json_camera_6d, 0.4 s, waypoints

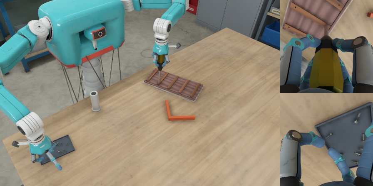R -393 269 999, 0 73 68, 62 -53 57, 12, tips 0 -13 111, 93 0 111, 0 13 111, -96 0 109. L 108 -158 1272, 1 74 67, 72 46 -52, 26, tips 0 21 120, 21 0 121, 0 -18 120, -19 0 120. Base. Camera 903, 0 -73 -68
{"right": {"position": [-0.393, 0.269, 0.999], "rotation": [-0.784, -0.423, 0.455, 0.621, -0.535, 0.573], "gripper": 0.012, "thumb": [0.000, -0.013, 0.111], "index": [0.093, 0.000, 0.111], "middle": [0.000, 0.013, 0.111], "ring": [-0.096, 0.000, 0.109]}, "left": {"position": [0.108, -0.158, 1.272], "rotation": [0.696, -0.483, 0.532, 0.718, 0.462, -0.521], "gripper": 0.026, "thumb": [0.000, 0.021, 0.120], "index": [0.021, 0.000, 0.121], "middle": [0.000, -0.018, 0.120], "ring": [-0.019, 0.000, 0.120]}, "base": [0.000, 0.000, 0.000]}

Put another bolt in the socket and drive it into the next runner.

{"right": {"position": [-0.392, 0.269, 0.999], "rotation": [-0.784, -0.424, 0.454, 0.621, -0.535, 0.573], "gripper": 0.012, "thumb": [0.000, -0.013, 0.111], "index": [0.095, 0.000, 0.109], "middle": [0.000, 0.013, 0.111], "ring": [-0.096, 0.000, 0.109]}, "left": {"position": [0.108, -0.154, 1.276], "rotation": [0.697, -0.478, 0.534, 0.717, 0.469, -0.516], "gripper": 0.012, "thumb": [0.001, -0.004, 0.105], "index": [-0.018, 0.004, 0.090], "middle": [0.007, 0.014, 0.096], "ring": [0.014, 0.004, 0.095]}, "base": [0.000, 0.000, 0.000]}
